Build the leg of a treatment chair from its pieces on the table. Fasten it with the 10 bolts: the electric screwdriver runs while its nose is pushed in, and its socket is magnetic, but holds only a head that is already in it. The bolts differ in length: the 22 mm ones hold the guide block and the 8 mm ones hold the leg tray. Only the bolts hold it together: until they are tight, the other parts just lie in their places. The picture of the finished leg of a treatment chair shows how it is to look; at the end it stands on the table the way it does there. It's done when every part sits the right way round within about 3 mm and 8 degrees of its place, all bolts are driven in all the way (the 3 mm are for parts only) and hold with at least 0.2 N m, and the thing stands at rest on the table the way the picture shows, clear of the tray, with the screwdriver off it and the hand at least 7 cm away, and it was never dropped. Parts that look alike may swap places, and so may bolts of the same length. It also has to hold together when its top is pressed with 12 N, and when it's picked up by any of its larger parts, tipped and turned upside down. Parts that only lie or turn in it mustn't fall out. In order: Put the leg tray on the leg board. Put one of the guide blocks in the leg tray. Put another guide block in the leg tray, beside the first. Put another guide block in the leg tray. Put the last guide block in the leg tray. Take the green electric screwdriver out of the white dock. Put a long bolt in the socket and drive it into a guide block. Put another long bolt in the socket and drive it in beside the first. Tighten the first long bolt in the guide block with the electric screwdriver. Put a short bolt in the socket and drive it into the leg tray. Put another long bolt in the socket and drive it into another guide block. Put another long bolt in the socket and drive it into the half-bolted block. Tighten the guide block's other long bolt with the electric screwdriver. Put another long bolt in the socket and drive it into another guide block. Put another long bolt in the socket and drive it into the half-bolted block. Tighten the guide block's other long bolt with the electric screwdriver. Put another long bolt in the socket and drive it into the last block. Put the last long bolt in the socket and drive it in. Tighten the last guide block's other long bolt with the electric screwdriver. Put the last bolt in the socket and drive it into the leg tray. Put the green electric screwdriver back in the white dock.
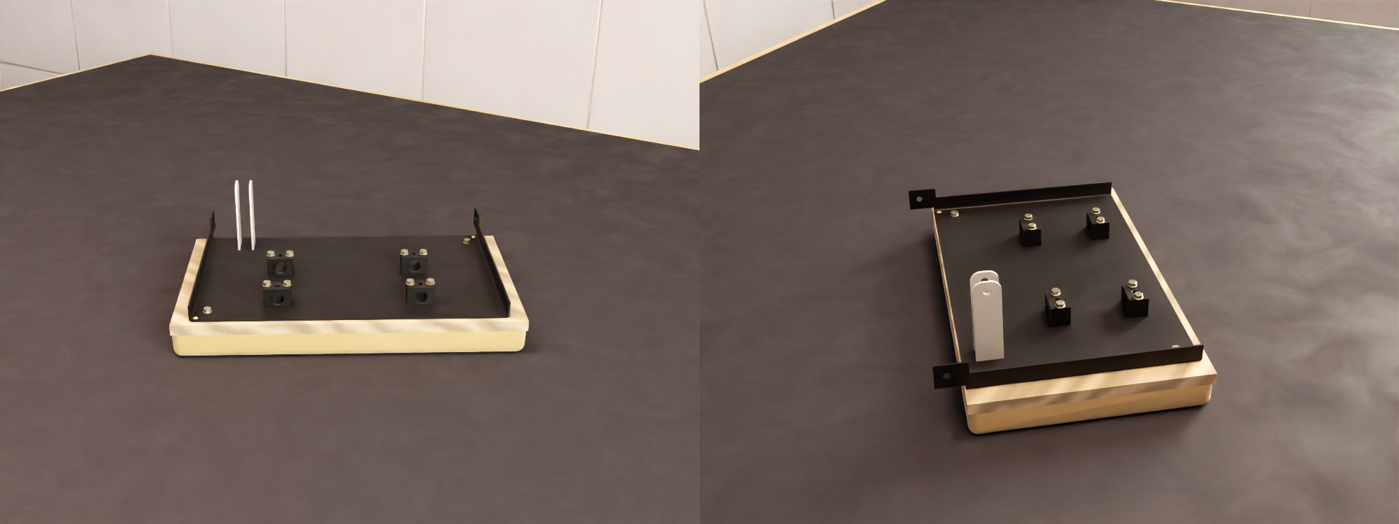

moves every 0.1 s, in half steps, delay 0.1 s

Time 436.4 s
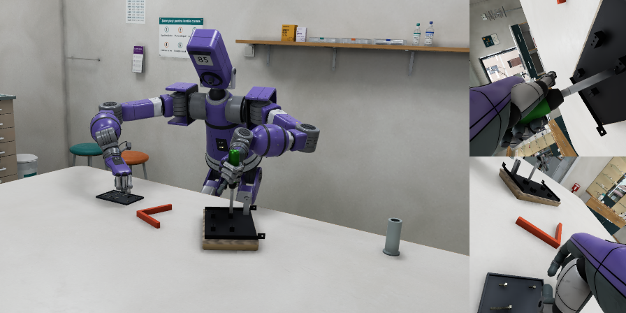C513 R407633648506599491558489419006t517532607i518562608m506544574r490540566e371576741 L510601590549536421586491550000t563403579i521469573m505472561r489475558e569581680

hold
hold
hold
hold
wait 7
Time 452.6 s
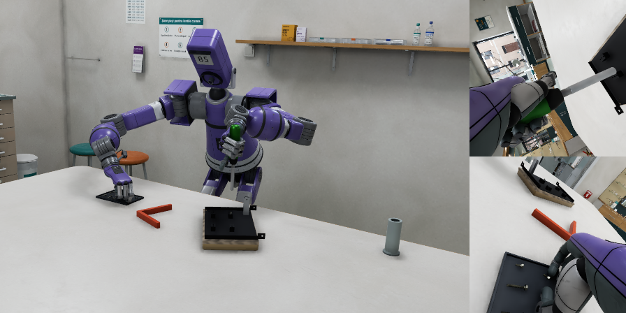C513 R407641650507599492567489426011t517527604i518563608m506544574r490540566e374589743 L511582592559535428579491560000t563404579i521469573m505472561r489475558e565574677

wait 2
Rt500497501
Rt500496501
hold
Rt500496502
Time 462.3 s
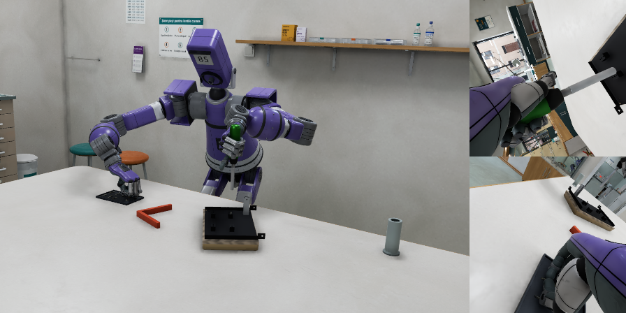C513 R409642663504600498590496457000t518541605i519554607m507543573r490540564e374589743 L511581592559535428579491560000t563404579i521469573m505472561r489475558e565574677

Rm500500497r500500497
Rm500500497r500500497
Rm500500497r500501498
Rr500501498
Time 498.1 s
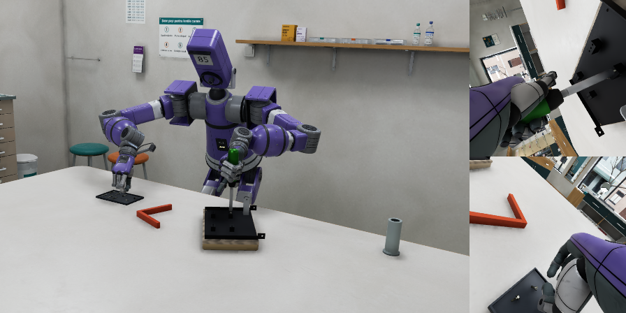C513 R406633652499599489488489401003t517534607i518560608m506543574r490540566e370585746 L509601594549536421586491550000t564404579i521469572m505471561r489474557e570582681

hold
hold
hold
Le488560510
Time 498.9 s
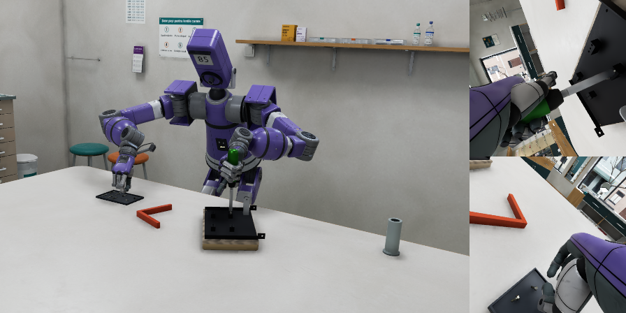C513 R406633652498599489488489401003t517534607i518560608m506543574r490540566e370585746 L509601594549536421586491550000t564404579i521469572m505471561r489474557e569589682

hold
hold
L500514500
hold
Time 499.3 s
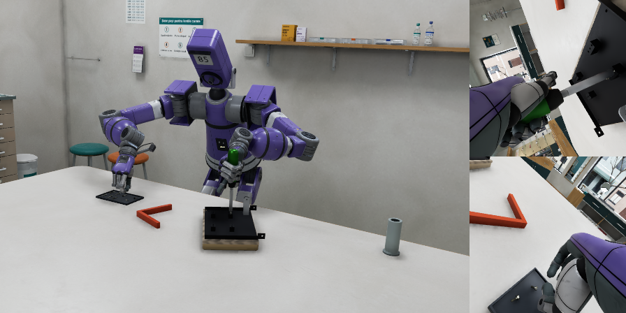C513 R406633652499599489488489401003t517534607i518560608m506543574r490540566e370585746 L509602594549536421586491550000t564404579i521469572m505471561r489474557e569589683

L500514500
hold
L500516500
hold
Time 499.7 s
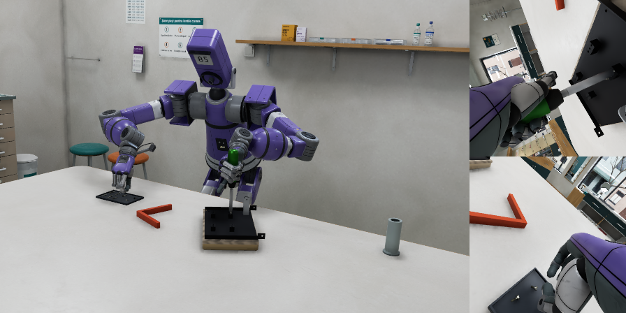C513 R406633652499599489488489401003t517534607i518560608m506543574r490540566e370585746 L509602594549536421586491550000t564404579i521469572m505471561r489474557e569589683

hold
hold
hold
hold
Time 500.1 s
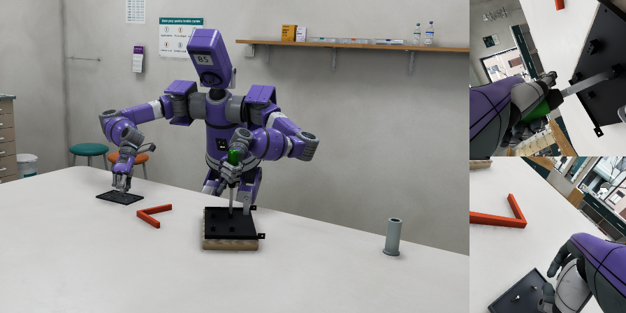C513 R406633652499599489488489401003t517534607i518560608m506543574r490540566e370585746 L509602594549536421586491550000t564404579i521469572m505471561r489474557e569589683

hold
hold
hold
L500516500
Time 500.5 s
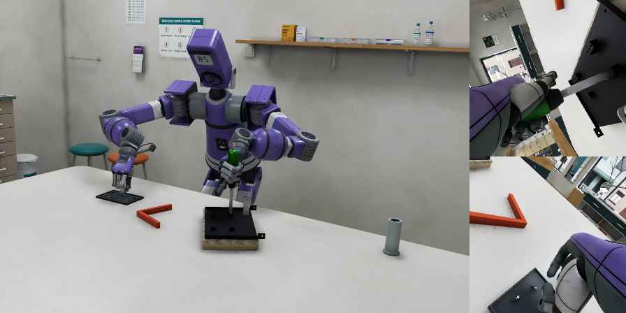C513 R406633652499599489488489401003t517534607i518560608m506543574r490540566e370585746 L509602594549536421586491550000t564404579i521469572m505471561r489474557e569589683

hold
hold
hold
hold
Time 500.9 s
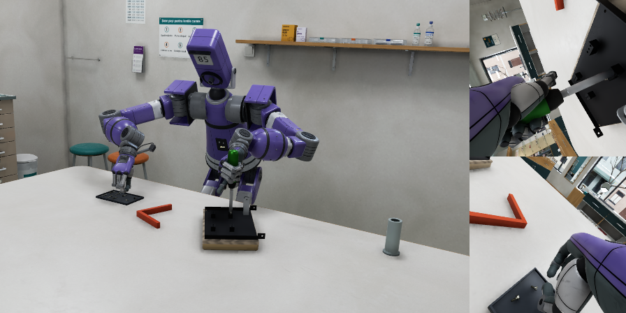C513 R406633652498599489488489401003t517534607i518560608m506543574r490540566e370585746 L509602594549536421586491550000t564404579i521469572m505471561r489474557e569589683

hold
hold
hold
hold
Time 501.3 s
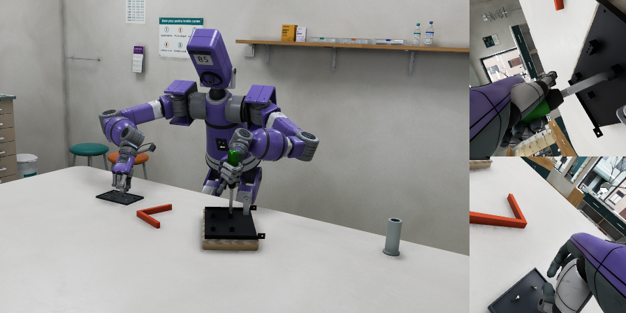C513 R406633652498599489488489401003t517534607i518560608m506543574r490540566e370585746 L509602594549536421586491550000t564404579i521469572m505471561r489474557e569589683

L500516500
hold
hold
hold
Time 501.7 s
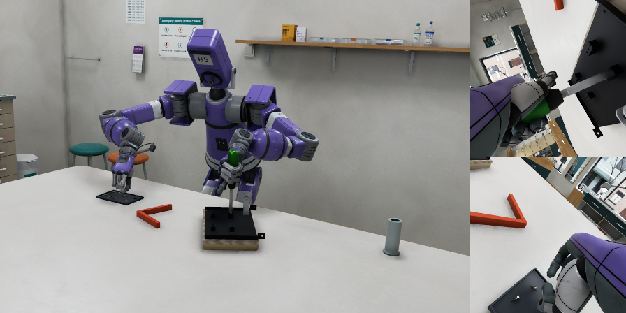C513 R406633652498599489488489401003t517534607i518560608m506543574r490540566e370585746 L509603594549536421586491550000t564404579i521469572m505471561r489474557e569589683

hold
hold
Li501499495r500496495
hold
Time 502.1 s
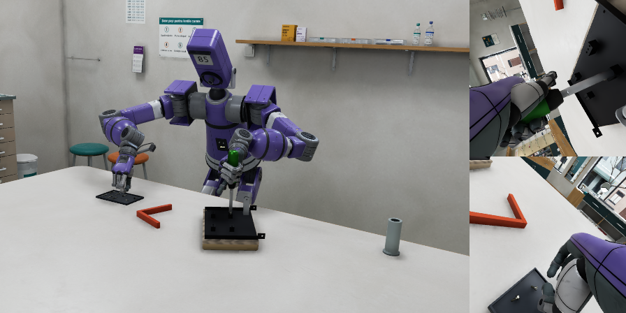C513 R406633652498599489488489401003t517534607i518560608m506543574r490540566e370585746 L509603594550536421586491550000t564404579i521469572m505472561r489474557e569589683

hold
hold
hold
hold
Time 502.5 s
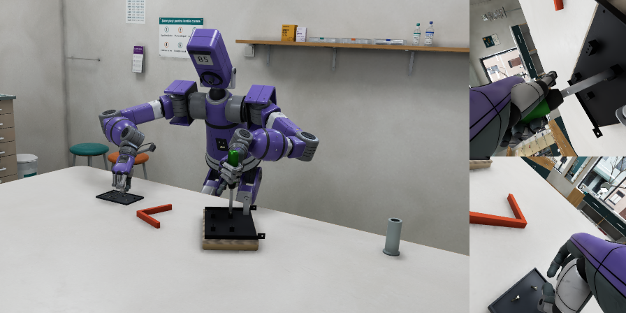C513 R406633652498599489488489401003t517534607i518560608m506543574r490540566e370585746 L509603594549536421586491550000t564404579i521469572m505472561r489474557e569589683

R500502500
R504512499500494500500
R508522497500486500500
R510532496500484500500
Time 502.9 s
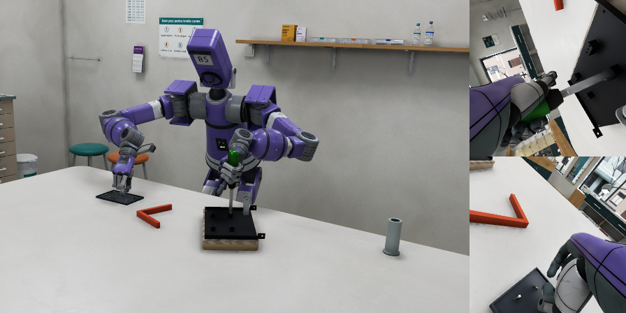C513 R407635652499599489492489401003t517534607i518560608m506543574r490540566e371586747 L509603594549536421586491550000t564404579i521469572m505472561r489474557e569589683

R511534496500488500500
R508530499500492500500
R504520497
R500516498
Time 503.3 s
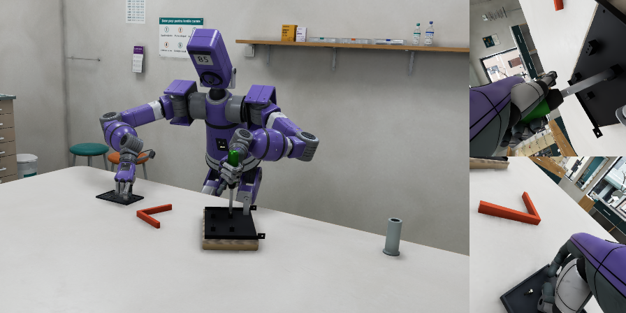C513 R409641652499599489499489401003t517534607i518560608m506543574r490540566e371588747 L509603594549536421586491550000t564404579i521469572m505472561r489474557e569589683

R502512498
hold
Rt501499501
L498516500
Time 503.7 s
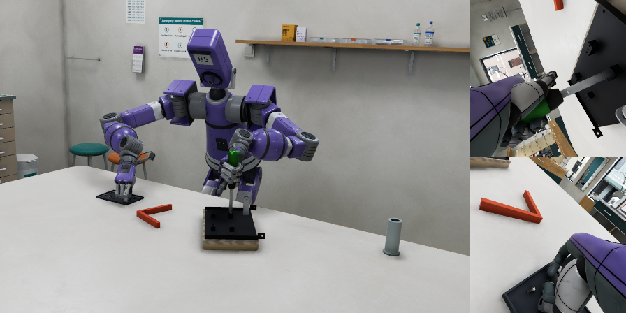C513 R409641652500599489499489401002t517534606i518560608m506543574r490540566e372589746 L509603594549536421586491550000t564404579i521469572m505472561r489474557e569589683

Rt501498501
hold
hold
Rt501498502 L500516500
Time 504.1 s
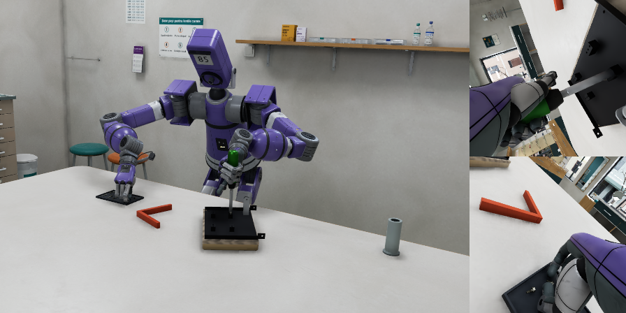C513 R409641652500599489499489401003t517534605i518560608m506543574r490540566e372589746 L509603594549536421586491550000t564404579i521469572m505472561r489474557e569589683

hold
hold
hold
Rt501499501i500499500
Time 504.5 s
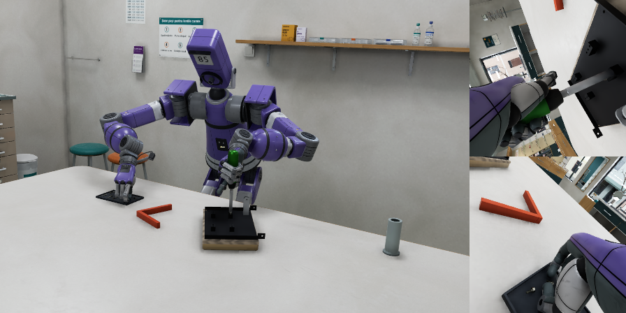C513 R409641652500599489499489401003t517534606i518560608m506543574r490540566e372589746 L509603594549536421586491550000t564404579i521469572m505472561r489474557e569589683

R500508498t501502500i501497499m500500499r500500499
Rt501505498i501495497m500500497r500500497
Rt501506498i501494497m500500497
Rt500503500i500497499m500500497r500500497
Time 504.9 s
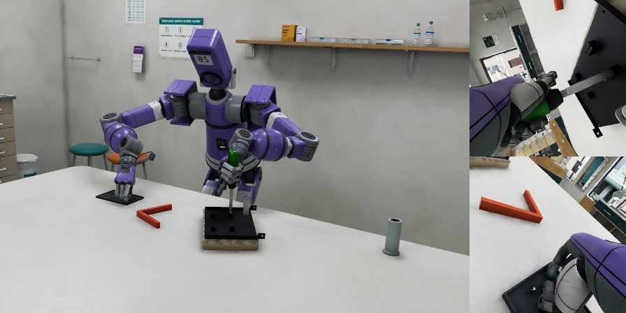C513 R409642652500599489499489401000t518538604i519556605m506543572r490540564e372589746 L509603594549536421586491550000t564404579i521469572m505472561r489474557e569589683

R500506500t500502500i500498500m500500497r500500497
R500508500t500502500i500498500m500500497r500500497
Rt500502500i500497500m500500497r500500497
R500506498t501503500m500500497r500501497
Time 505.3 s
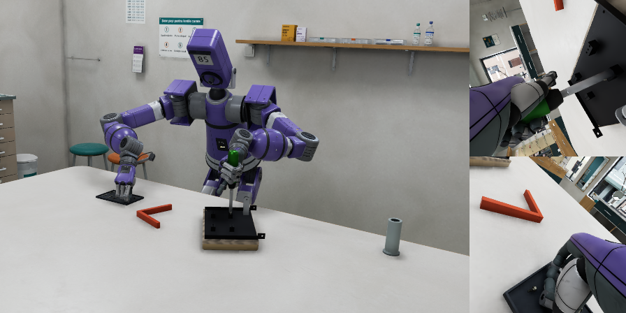C513 R409642652500599489499489401000t518540603i519554606m507543568r490540560e372589746 L509603594549536421586491550000t564404579i521469572m505472561r489474557e569589683

Ri501497499m500500497r500501497
Ri501497499m500500497
Rt501504499r500501498
Rm500501498
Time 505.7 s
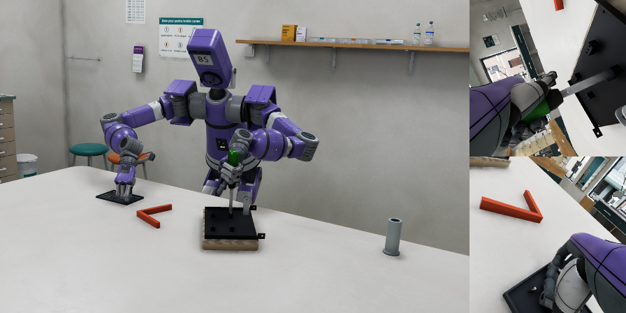C513 R409642652500599489499489401000t518540604i520554606m507543564r490541557e372589746 L509603594549536421586491550000t564404579i521469572m505472561r489474557e569589683

Ri500496498r500501499
Rm500501499r500501499
Rm500501499
hold
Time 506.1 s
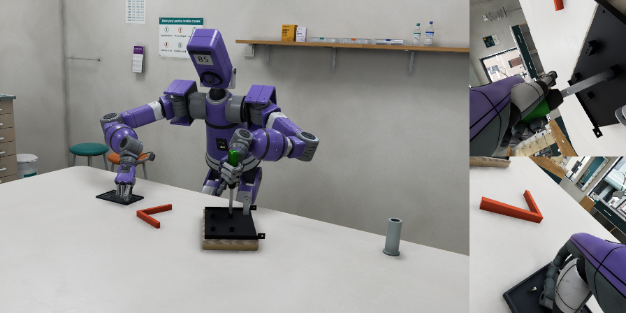C513 R409642652500599489499489401000t518540604i519554606m507545563r490543556e372589746 L509603594549536421586491550000t564404579i521469572m505472561r489474557e569589683

hold
hold
hold
L500514500
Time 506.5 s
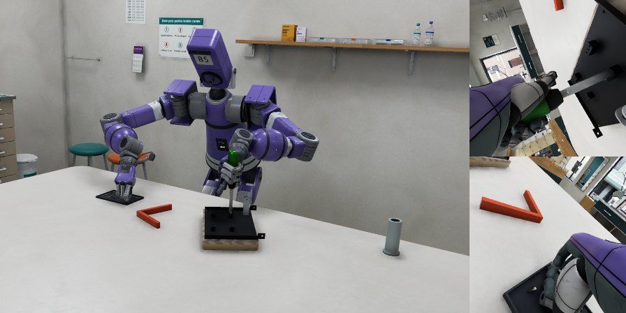C513 R409642652500599489499489401000t518540604i519554606m507545562r490543555e372589746 L509603594549536421586491550000t564404579i521469572m505472561r489474557e569589683

L500508498
L500504498
L498500498
L498498500
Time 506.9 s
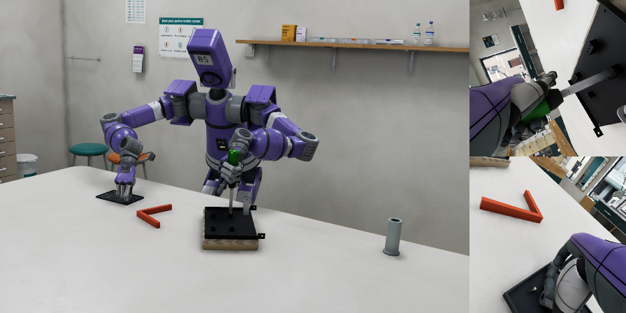C513 R409642652500599489499489401000t518540604i519554606m507545562r490543555e372589746 L509602594549536421586491550000t564404579i521469572m505472561r490474557e569589682

hold
hold
L500508500
L502514500
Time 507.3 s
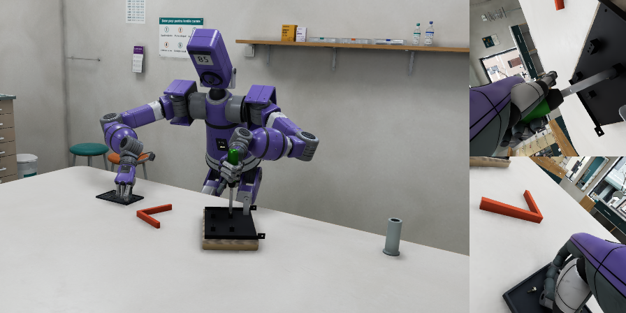C513 R409642652500599489499489401000t518540604i519554606m507545562r490543555e372589746 L509602594550535421586491550000t564404579i521469572m505472561r490474557e569589683

L502518500
L500518500
L500516500
Li500499495r499496495
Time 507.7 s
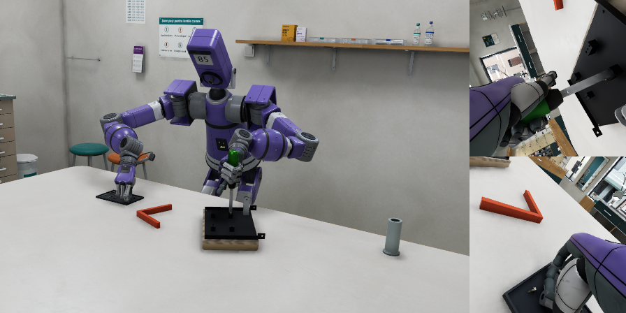C513 R409642652500599489499489401000t518540604i519554606m507545562r490543555e372589746 L509603595550535421586491550000t564404579i521469572m505472561r490474556e569589683

hold
hold
hold
hold
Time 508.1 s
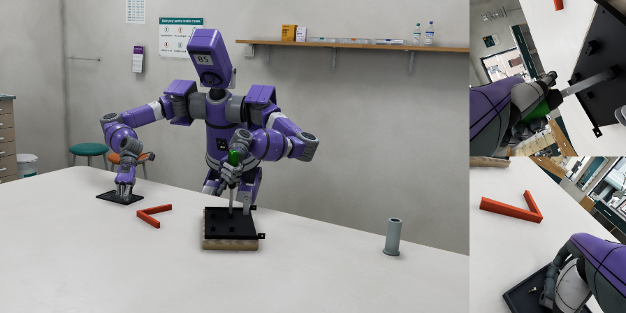C513 R409642652500599489499489401000t518540604i519554606m507545562r490543555e372589746 L509603595549536421586492550000t564404579i521469572m505472561r489475556e569589683

hold
hold
hold
hold
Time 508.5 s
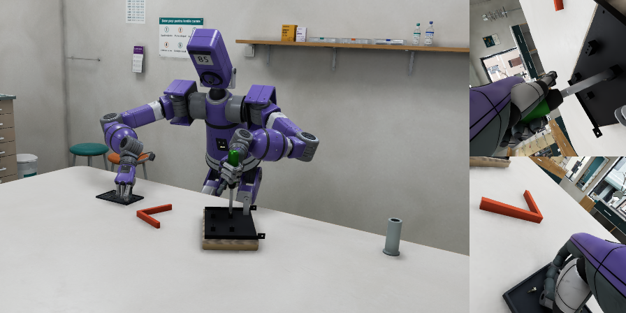C513 R409642652500599489499489401000t518540604i519554606m507545562r490543555e372589746 L509603595549536421586492550000t564404579i521469572m505472561r489475556e569589683

hold
L500508498
L500500498
L500494500500496498500
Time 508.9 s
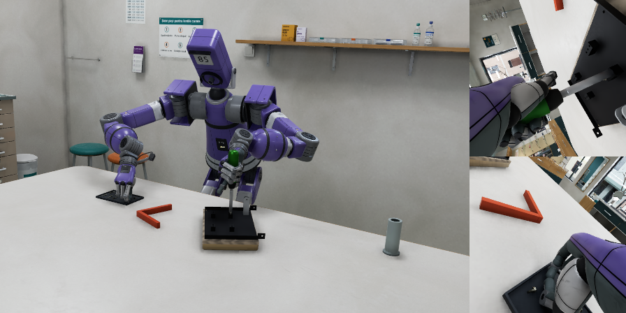C513 R409642652500599489499489401000t518540604i519554606m507545562r490543555e372589746 L509602594549536421586491550000t564404579i521469572m505472561r489475556e569589683

L502494502500490498500
L502496502500484498500
L505494503500482498500
L502494502500486500500
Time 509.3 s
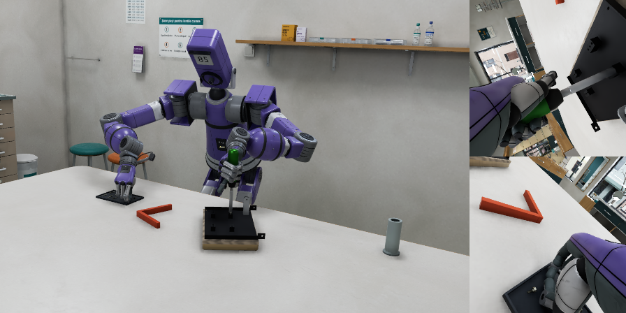C513 R409642652500599489499489401000t518540604i519554606m507545562r490543555e372589746 L510601595557535426581490558000t564404579i521469572m505472561r489475556e566590681

hold
L500494498
L502496498
L502496500
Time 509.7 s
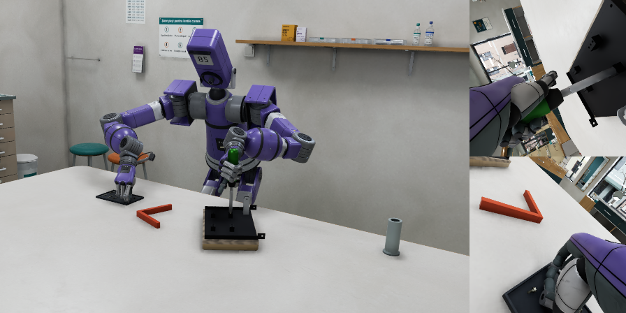C513 R409642651500599489499489401000t518540604i519554606m507545562r490543555e372589746 L511601595559535427580490560000t565404579i521469572m505472561r489474557e565590681

L502496502
L500496502
L496500503
L496498501
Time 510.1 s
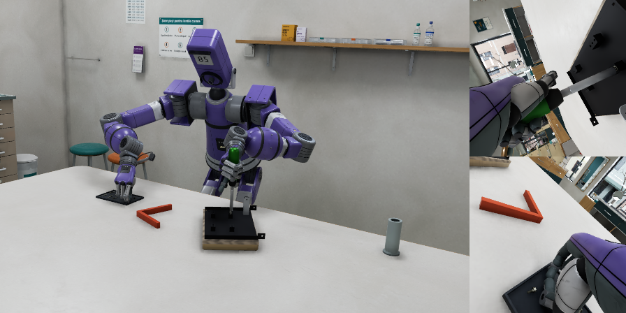C513 R409642651500599489499489401000t518540604i519554606m507545562r490543555e372589746 L511600595559535427579491560000t565404579i521469572m505472561r489474557e565590681

L498496498
hold
hold
L500500500
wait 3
